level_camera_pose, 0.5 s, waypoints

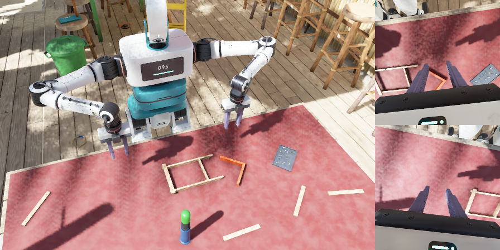R -290 1019 800, 0 100 0, 94 0 34, 49. L 236 1020 990, 0 100 0, 94 0 34, 53. Base. Camera 1186, 1 72 69, 100 -1 0
R428755450500600500594500534049 L559755498500600500594500534053 B500500500

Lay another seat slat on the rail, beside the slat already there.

R428755450500600500594500535049 L559755498500600500594500534050 B495500500
